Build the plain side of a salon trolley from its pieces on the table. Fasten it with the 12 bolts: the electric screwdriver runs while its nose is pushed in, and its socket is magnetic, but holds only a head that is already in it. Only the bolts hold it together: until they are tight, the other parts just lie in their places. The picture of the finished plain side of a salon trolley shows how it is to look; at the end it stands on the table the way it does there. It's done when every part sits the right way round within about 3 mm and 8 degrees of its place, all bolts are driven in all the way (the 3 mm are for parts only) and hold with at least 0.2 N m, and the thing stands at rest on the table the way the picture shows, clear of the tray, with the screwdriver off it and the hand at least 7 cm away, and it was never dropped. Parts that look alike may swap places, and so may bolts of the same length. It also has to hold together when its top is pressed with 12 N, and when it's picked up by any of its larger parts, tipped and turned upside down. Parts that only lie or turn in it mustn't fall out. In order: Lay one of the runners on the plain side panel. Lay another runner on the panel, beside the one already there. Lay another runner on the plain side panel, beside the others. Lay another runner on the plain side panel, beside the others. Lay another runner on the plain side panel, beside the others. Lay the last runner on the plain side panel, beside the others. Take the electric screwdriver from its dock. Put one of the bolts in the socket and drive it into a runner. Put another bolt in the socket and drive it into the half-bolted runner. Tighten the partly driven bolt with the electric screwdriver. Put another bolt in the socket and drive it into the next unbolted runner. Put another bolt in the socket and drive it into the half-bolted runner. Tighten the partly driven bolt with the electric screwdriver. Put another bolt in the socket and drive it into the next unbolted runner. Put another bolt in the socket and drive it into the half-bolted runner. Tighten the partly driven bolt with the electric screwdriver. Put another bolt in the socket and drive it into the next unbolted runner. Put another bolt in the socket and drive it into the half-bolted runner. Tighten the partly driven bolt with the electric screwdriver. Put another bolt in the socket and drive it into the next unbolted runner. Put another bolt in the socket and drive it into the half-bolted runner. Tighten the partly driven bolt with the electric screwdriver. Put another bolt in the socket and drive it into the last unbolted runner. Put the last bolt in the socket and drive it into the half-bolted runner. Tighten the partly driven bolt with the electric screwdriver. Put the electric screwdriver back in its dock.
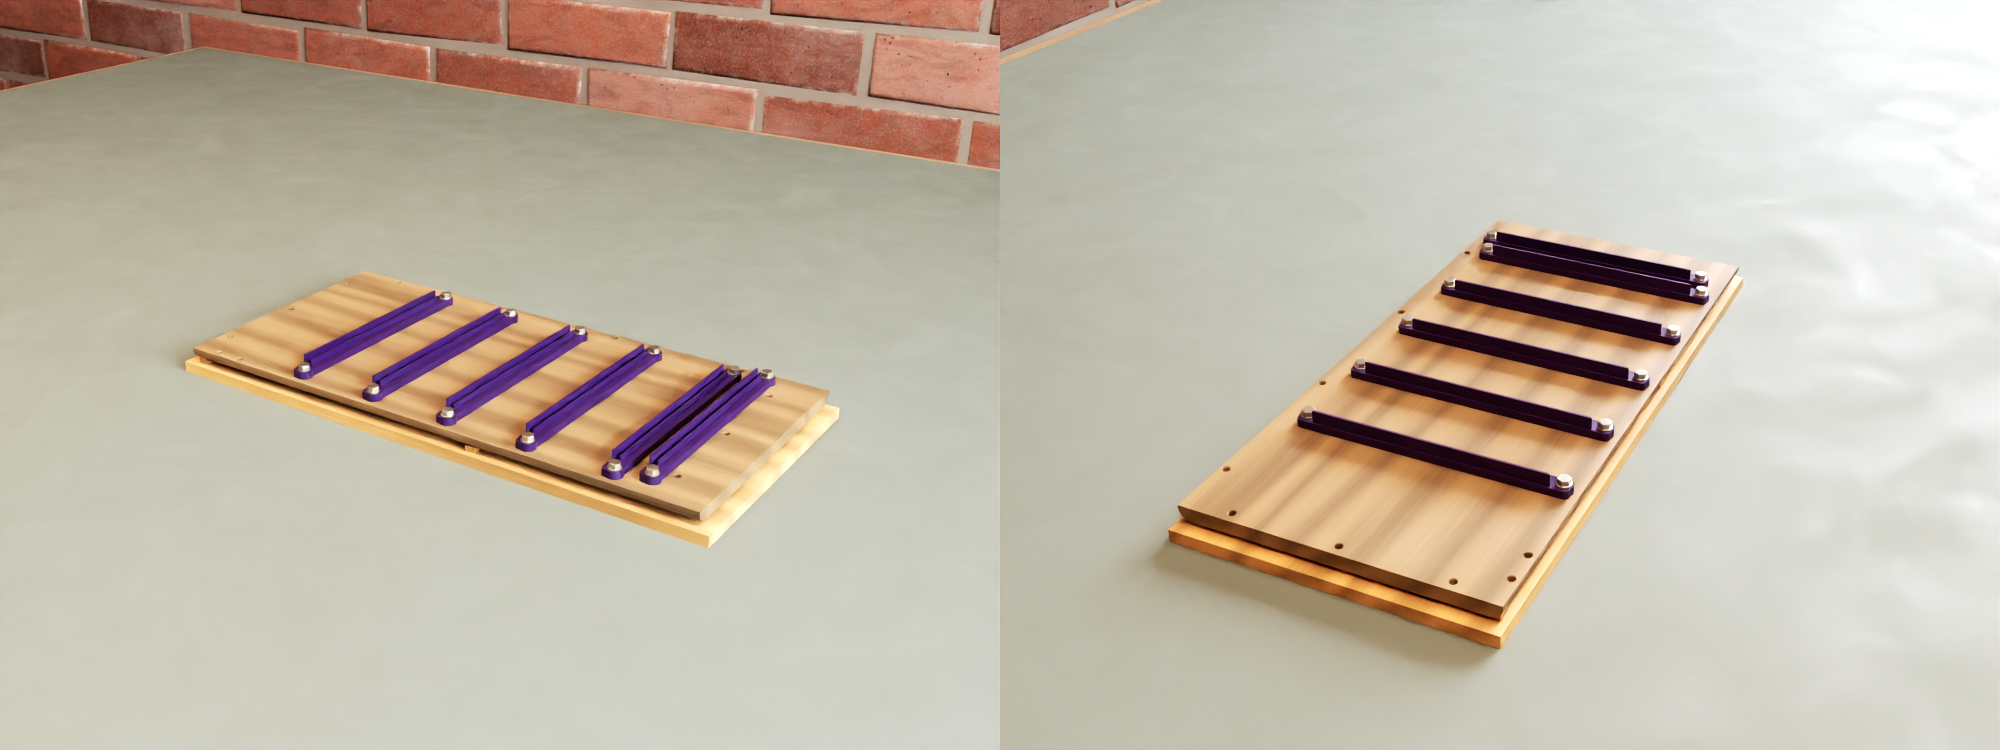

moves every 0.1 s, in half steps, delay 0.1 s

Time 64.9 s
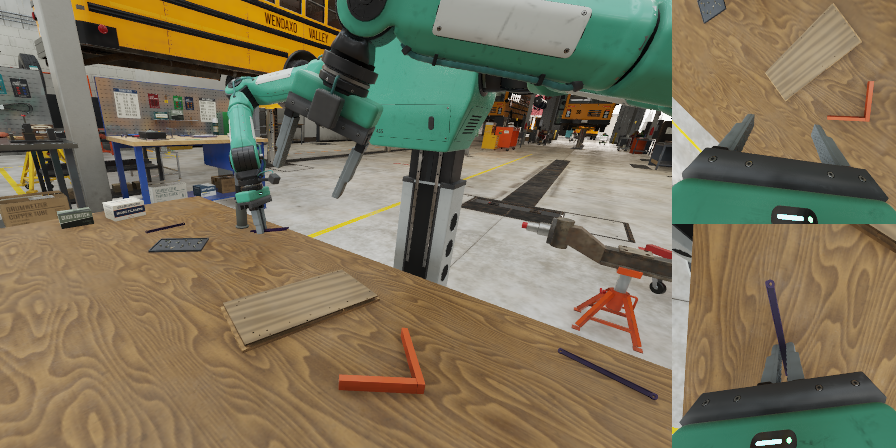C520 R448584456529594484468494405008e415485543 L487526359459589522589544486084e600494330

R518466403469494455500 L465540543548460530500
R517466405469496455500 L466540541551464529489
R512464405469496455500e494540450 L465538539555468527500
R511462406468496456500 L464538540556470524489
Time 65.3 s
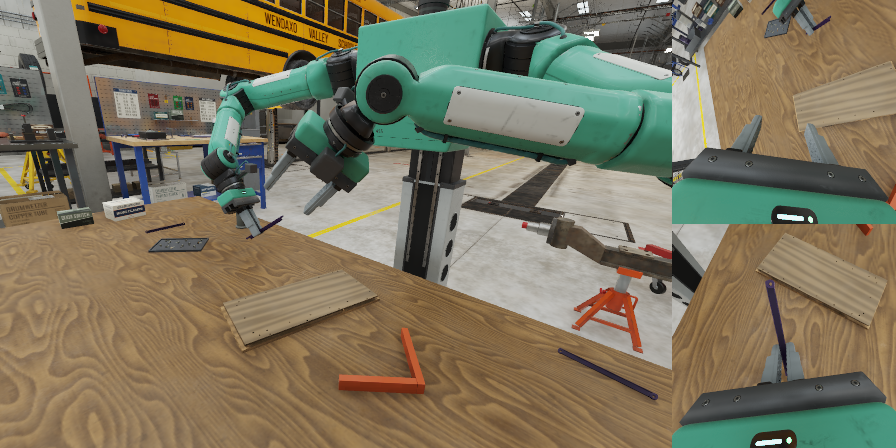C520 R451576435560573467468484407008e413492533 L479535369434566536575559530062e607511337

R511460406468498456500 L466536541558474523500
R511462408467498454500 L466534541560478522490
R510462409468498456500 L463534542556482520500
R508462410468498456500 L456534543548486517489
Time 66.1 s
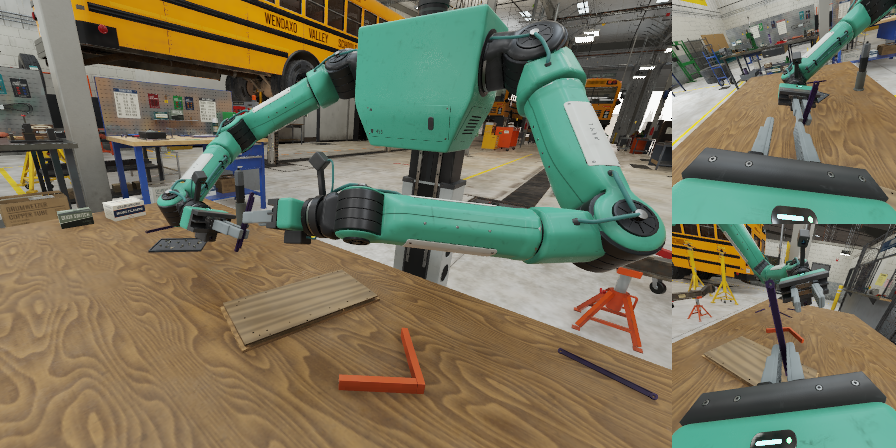C520 R452561397587504451455466418008e421519507 L460548384414521547551537578030e601539356

R504476449483502475500 L493498508
R504486471491500486500
R504492489496500495500 L503496501
L501498502
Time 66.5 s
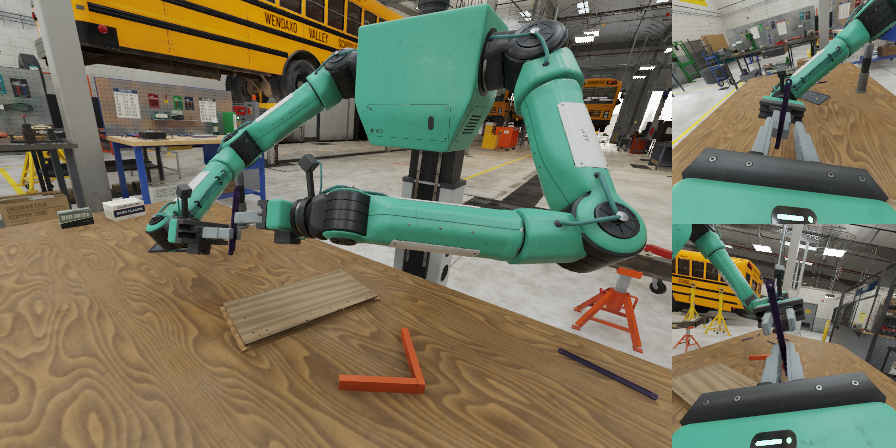C520 R452556385585479451447464423008e427528493 L457549387414521547551537578030e597539356

hold
hold
hold
hold
hold
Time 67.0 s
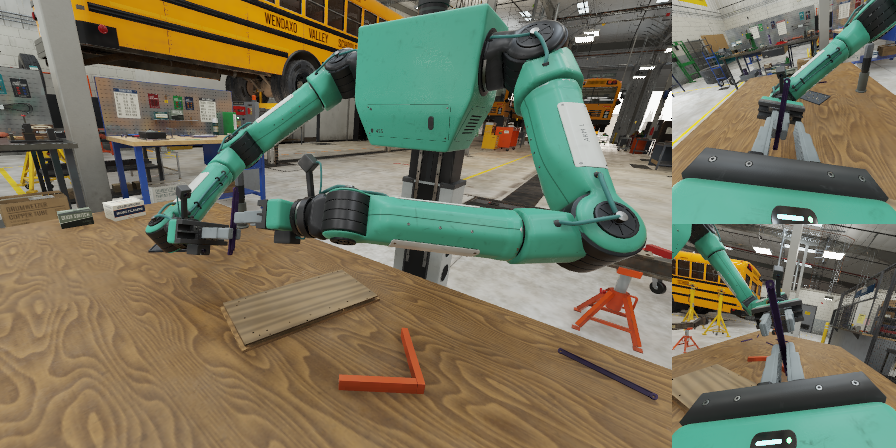C520 R453556385585479451447464423008e427528494 L457549387414521547551537578030e597539357

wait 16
L495498503
L483500506502502499483
L479500508
L484500508500500500493
L490502507500500500500
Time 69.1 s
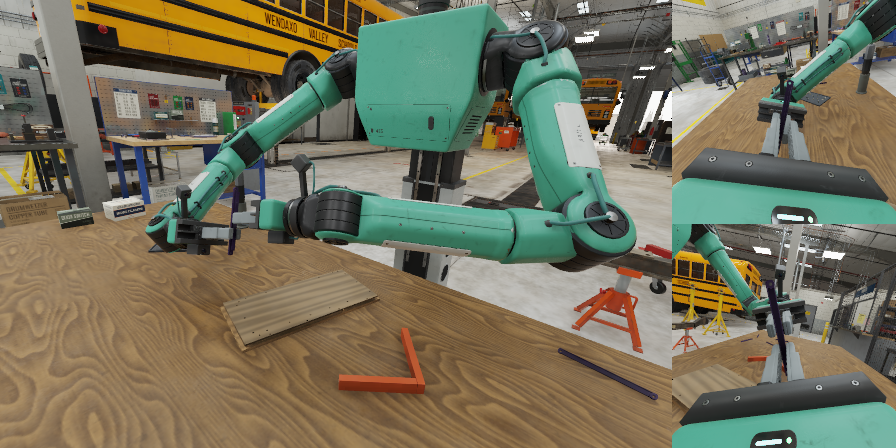C520 R453556385585479451447464423008e427528494 L454549387415521548552536577013e594540357

L495502507
L496500506
hold
hold
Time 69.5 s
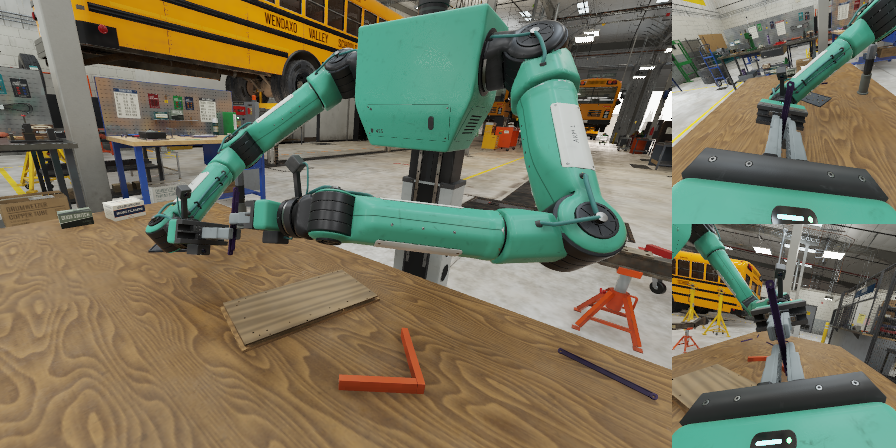C520 R452556385585479451447464423008e427528494 L451550389415521548552536577007e591540358

L503498501500500500493
hold
hold
hold
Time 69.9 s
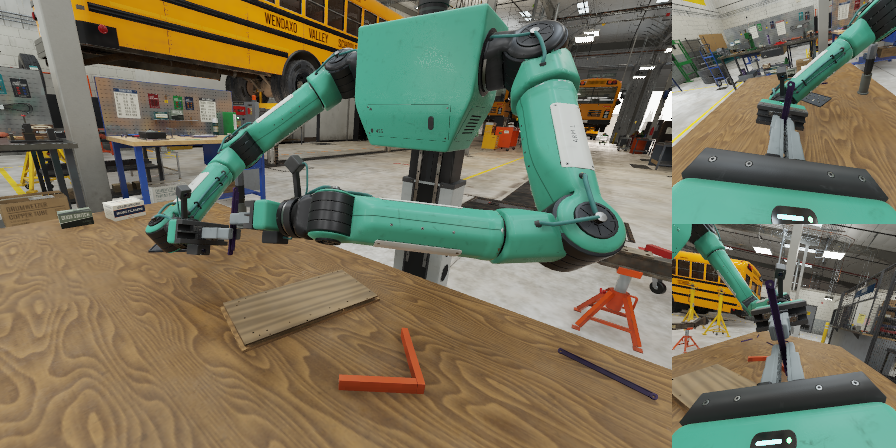C520 R453556385585479451447464423008e427528494 L451550389415521548552536577003e591540358

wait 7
R503498501500500500514
hold
hold
hold
hold
hold
R501498502
R487502511
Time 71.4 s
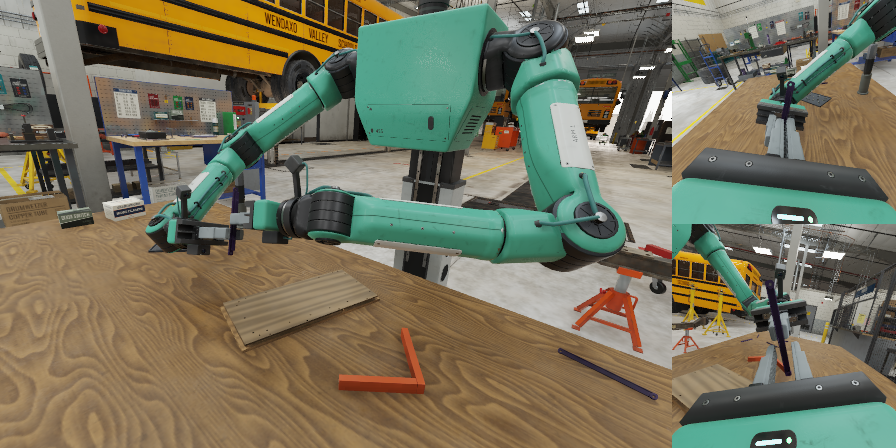C520 R453556385585479451447464423022e427528494 L451550389415521548552536578003e591540358

R467506520
R447510537507500501500
R432514553514498502505e481476516 L501498502499500498500
R428520568529496506500 L503506501495500494500
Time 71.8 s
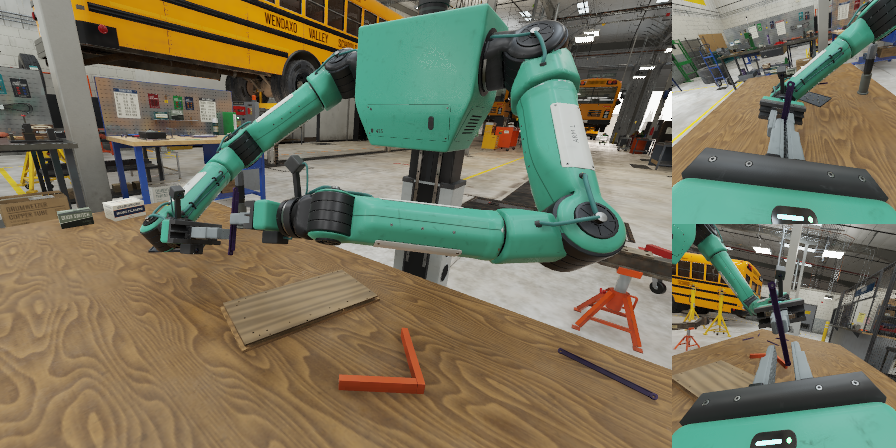C520 R443558391585481450447467422022e425525497 L451550389415521548552536578003e591540358

R433520574546496509500 L505516497489500485500
R442518579554498510497 L508528494483502473500
R443516580556500511500 L508540489476502463500
R442518579556504511500 L509548487473502457500e456432455
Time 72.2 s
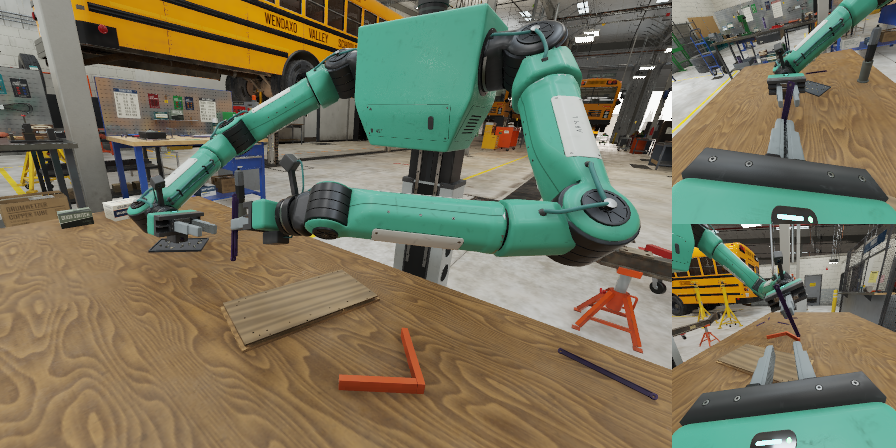C520 R430562405586500450450489414024e419517506 L452554388418535546557535574003e590533352

R442518579556506511504e475440545 L510550484472502456500
R440516579554510512500 L509548482472502456500
R439510576554512512500 L510544484472502456500
R440512578555516513500 L513544485472502456500
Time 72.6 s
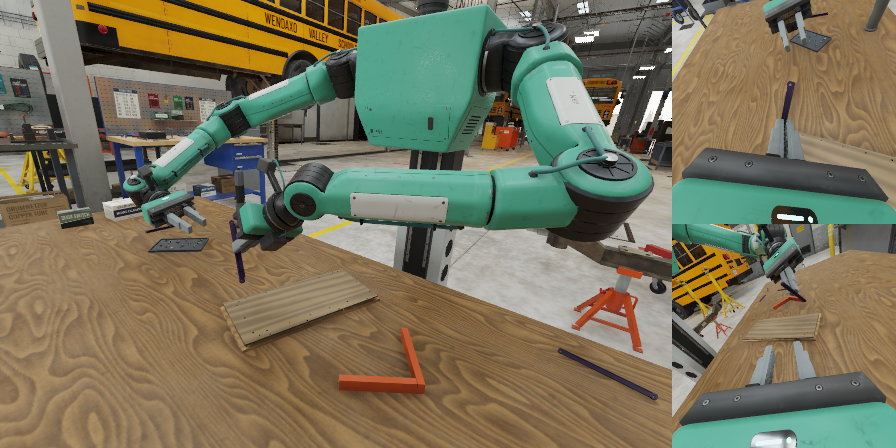C520 R417567422583528451445522419028e414504518 L453565385436567536569530567003e580520345

R440514579553518514500 L515544484472504456500
R440516579551520513500 L516544483472504456500
R440516579549524514500e496458529 L514542482472504456500
R439516580550528516500 L514540482472504456500
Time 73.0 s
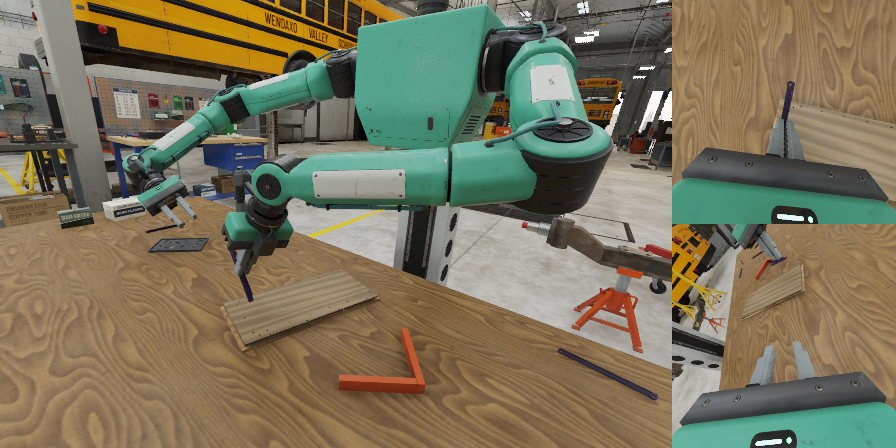C520 R403570440573554458432545442028e412493528 L456576381463591521578518560003e565512345

R439516580548528517505 L515540484475504457500
R440514578544530517500 L514546487478502464500
R438510579543534520500 L510548489483502475500
R440510579541536520500 L506542495492502488500
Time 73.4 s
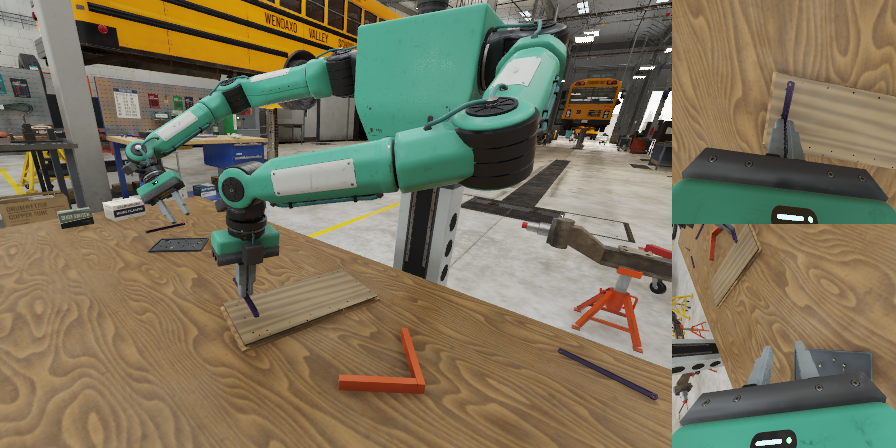C520 R389574458556576467417551477033e413485536 L458586377494600503583503556003e549508353

R440508582539538521500 L504530498
R438510583537538522500 L504514498
R435512582534540524507
R432514581530542526500e503486512 L503500501
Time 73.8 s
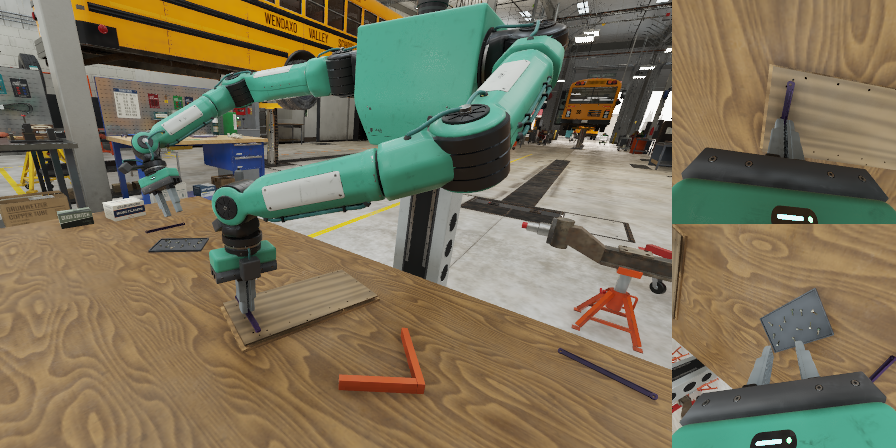C520 R375577476536591479409539516033e414480543 L459593376500600499584500555003e546510356

R432512579528542526500 Le495504504
R434514580526542527500e502494508
R438518579523542529500
R452534556516532524500
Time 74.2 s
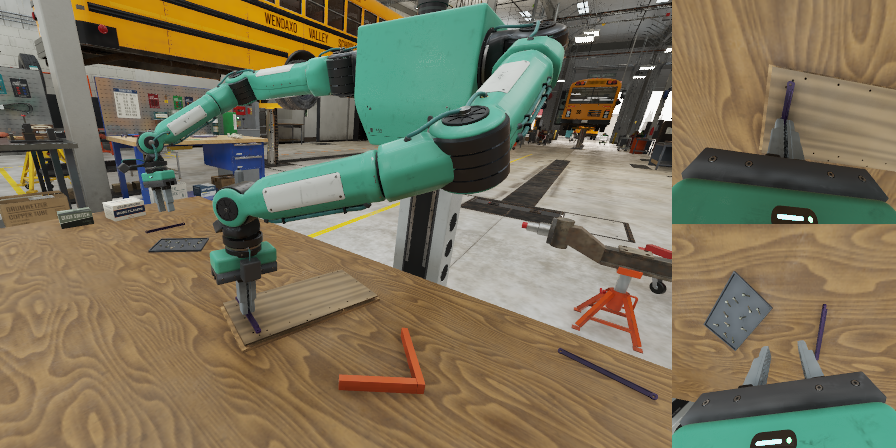C520 R359581494513599492416515551040e416478548 L459593376500600499584501555003e546510356

R473560537511518513500
R488558517505508506500
R498542505
R504520500
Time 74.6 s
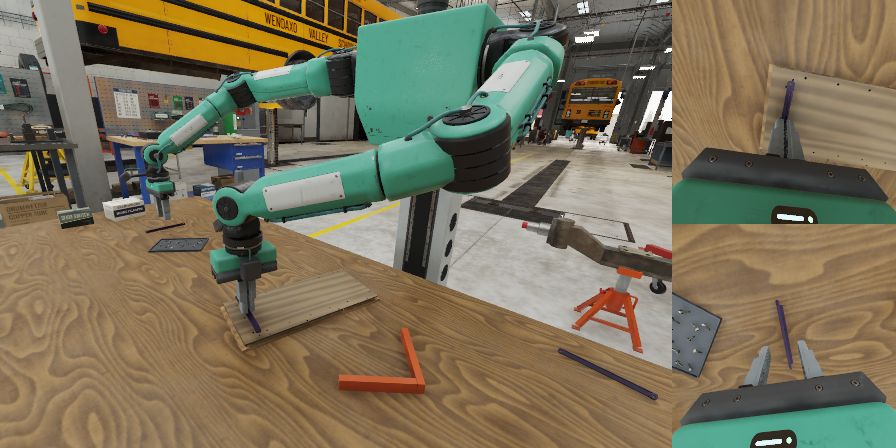C520 R351593503500600500425500566040e415482543 L458593376500600499584501555003e546510356

R504504500
hold
hold
hold
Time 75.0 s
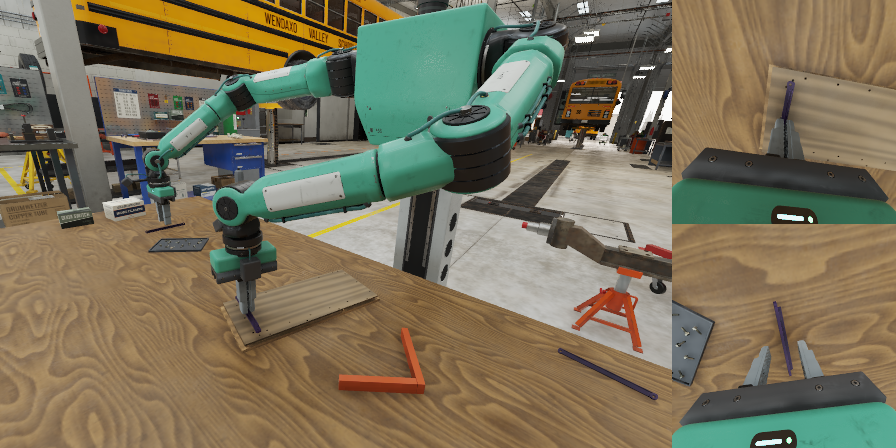C520 R351595503500600500425500566040e415483543 L459593376500600499584501555003e546510356

hold
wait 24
L504504505
L504510509
L503512507
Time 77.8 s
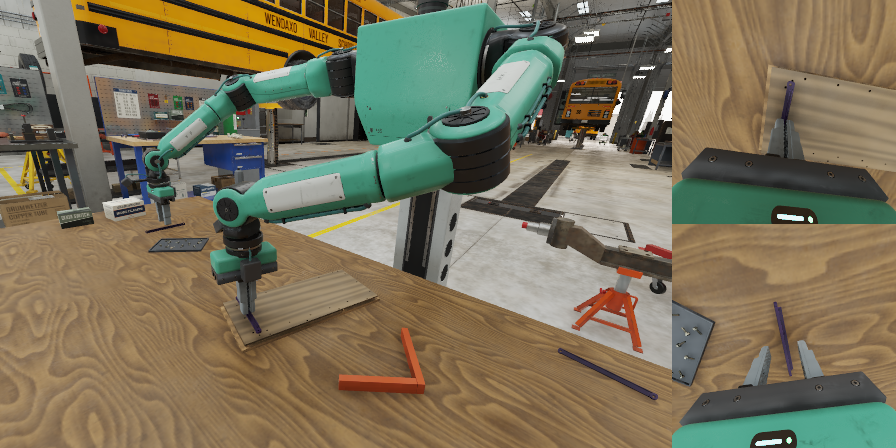C520 R351595503500600500425500566040e415483543 L459594377500600499584501555003e546510356

L502508504
L504504503
L503500501
hold
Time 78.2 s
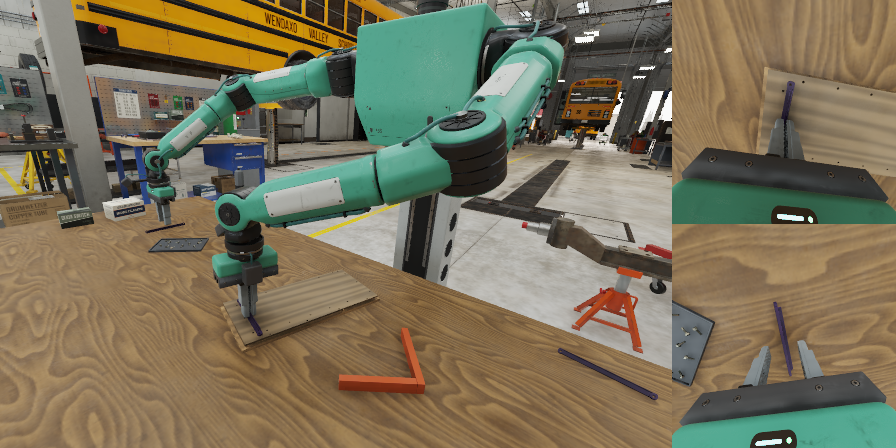C520 R351595503500600500425500566040e415483543 L459596378500600499584501555003e546512357

hold
hold
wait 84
R507496505 L503498501500498500519
R514498515
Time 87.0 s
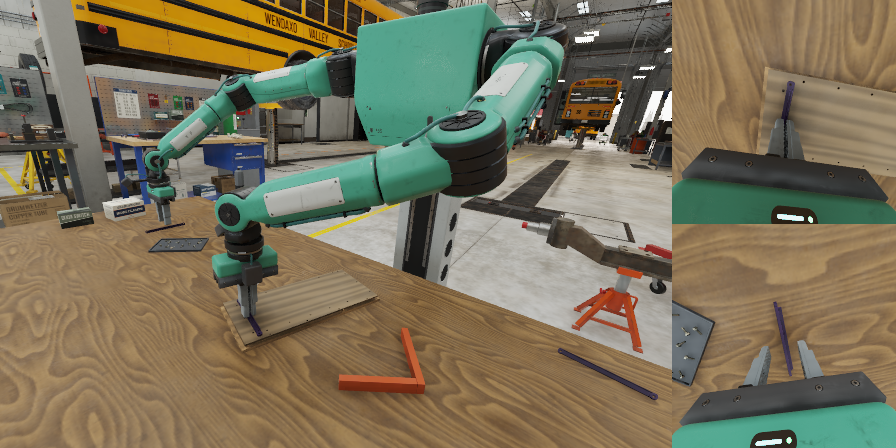C520 R352595504500600500425500566040e415482544 L459596378500600499583500555013e546512357

R520500524
R520500524
R515498517498498501500 L503492501
L503480501
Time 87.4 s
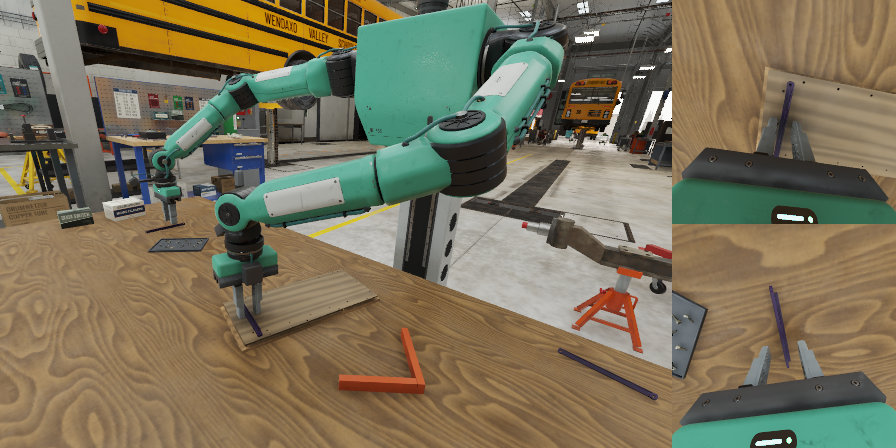C520 R355596508500600500424500566040e416481547 L459596378500600499583500556022e546512357

L504462498
L504444498
L503442501500500500508
L503456501
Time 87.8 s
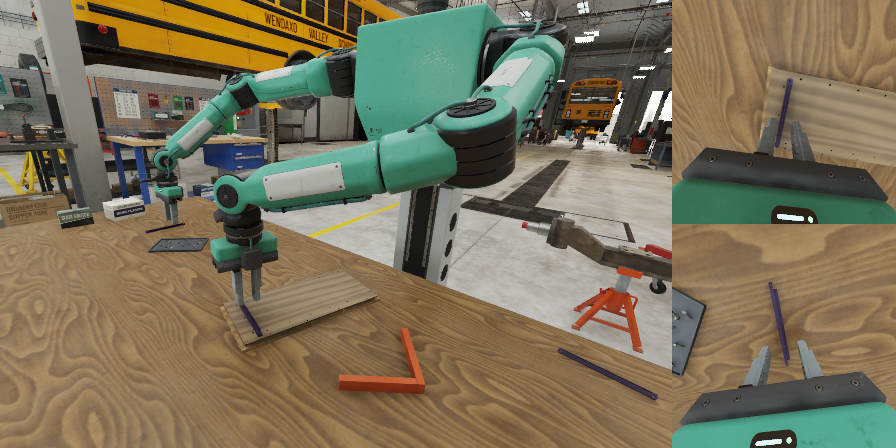C520 R355595508500600499424501565040e416481548 L459585378500600499583501556023e546506354

L501474502
L501488502
hold
hold
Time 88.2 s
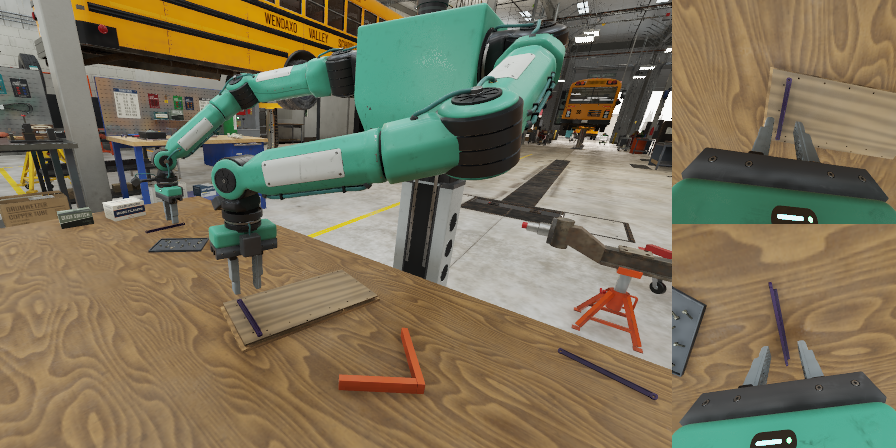C520 R355596508500600499424501565040e416481548 L459582378500600499583501556030e546505353

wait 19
R503500501
R503512501502500499500
R502524499503500501478
R502524499
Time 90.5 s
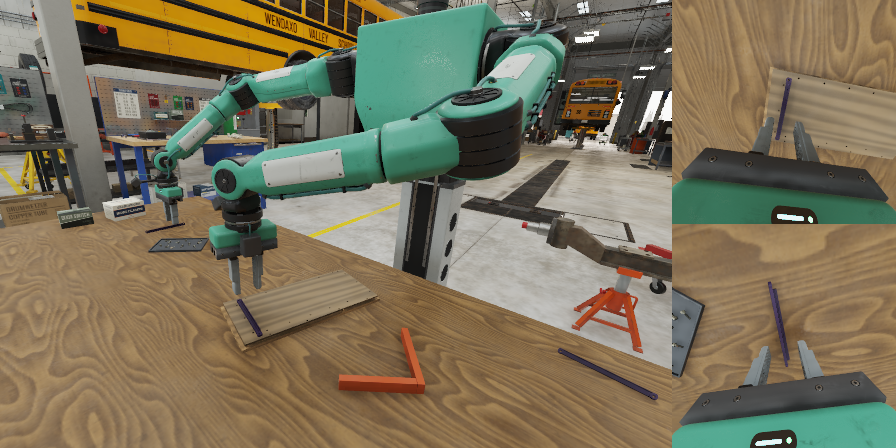C520 R355598508500600500424500565040e416483546 L459582378500600499583501556030e546505353

R503516501500500500500
R503506501
R504500503500500500494
hold
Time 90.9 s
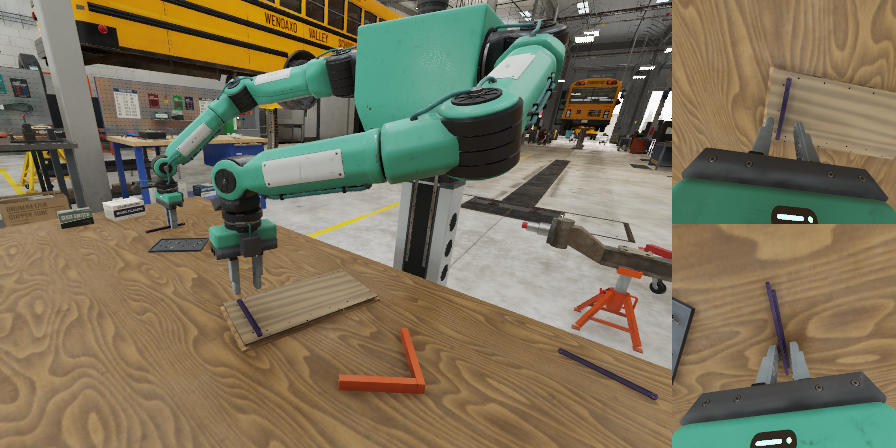C520 R355601508500600500424500565012e415484545 L459582378500600499583501556030e546505353

hold
R503500501500500500496
hold
R503500501500500500495
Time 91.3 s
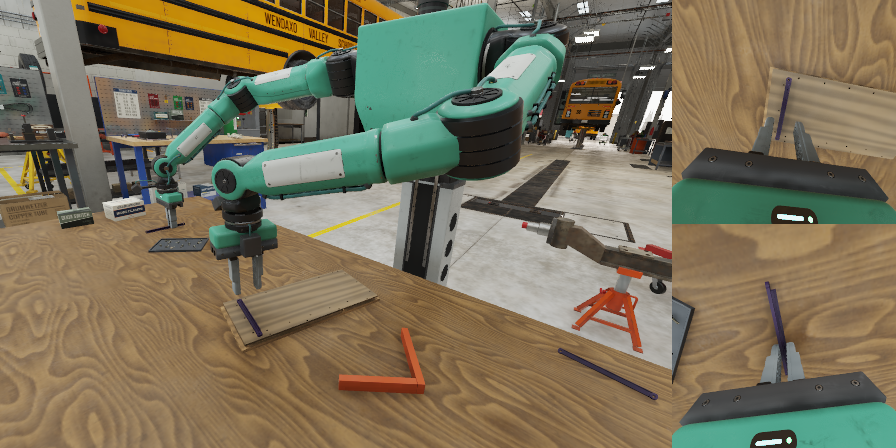C520 R355601508500600500424500565009e416484545 L459582378500600499583500556030e546505353

R503500501500500500495
hold
hold
hold
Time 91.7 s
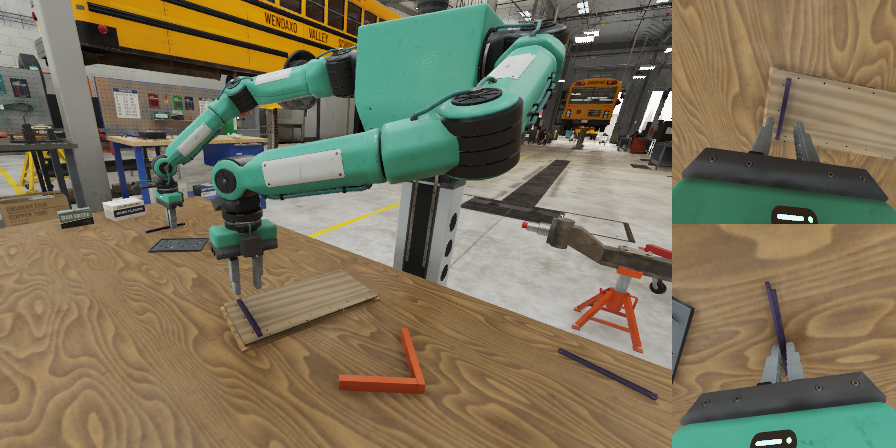C520 R355601508500600500424500565008e416484545 L459582378500600499583500556030e546505353

hold
hold
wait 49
R503490501 L501492506499492503500
R504474503 L498484514499476503500
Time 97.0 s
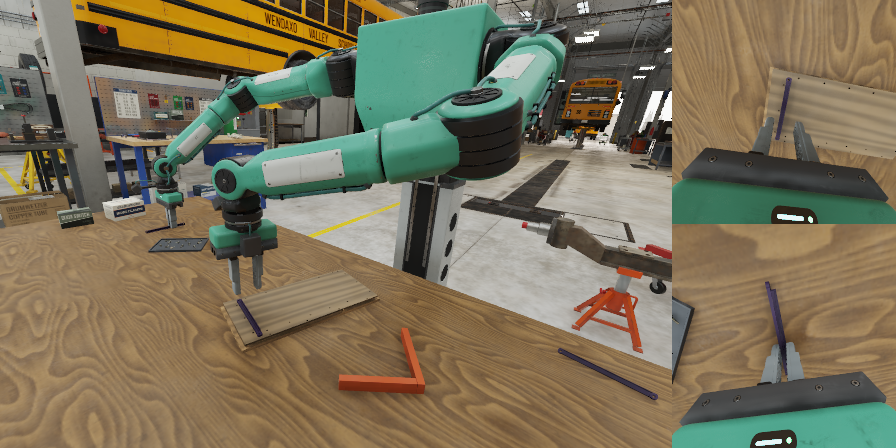C520 R355601508500600500424500565008e416484545 L459582378500600499583501556030e546505353

R510452493499506498500 L496472529502456504500
R522432476495518494500 L494460543503434505500
R540438459491534486500 L492454548501420506500
R559462438487552477500e499488503 L490452554501416506500
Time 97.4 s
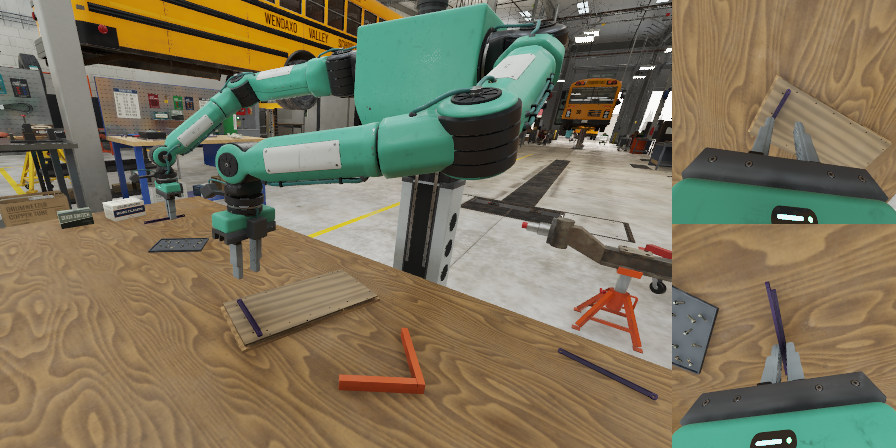C520 R358590505503600497431504572008e417480550 L457575385496600499554503584030e546505353

R568484425486560471500 L488454554503414507500
R568490419488562470500 L487452551505414506500
R568490421491560467500 L486450549507416505500
R569488422493560466500 L488450550508416507500
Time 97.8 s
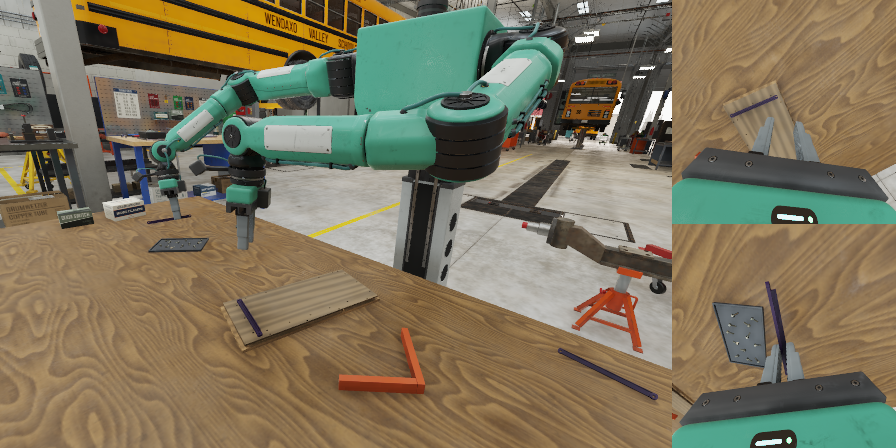C520 R374586487522596481478524595008e417479550 L453564398492600499484500599030e542507357

R569488422495560462500 L489454552506416508500
R566486424499556461500 L487462553507416505500e477518535
R566484424500554458500 L487490542507432505500
R564486425503554456500 L491528522504462503500
